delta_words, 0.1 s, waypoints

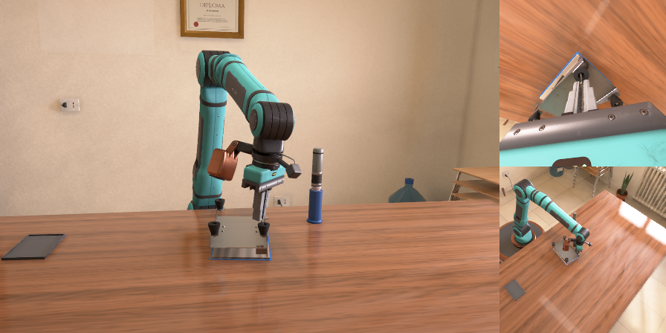R 27 310 927, -10 99 7, -56 0 -83, 6. Base. Camera 418, 0 21 98, 100 -2 0

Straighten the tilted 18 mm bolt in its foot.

R right 7 up 3 near 6 tipaway 11 ccw 3 tipleft 16 close 6 B500501500
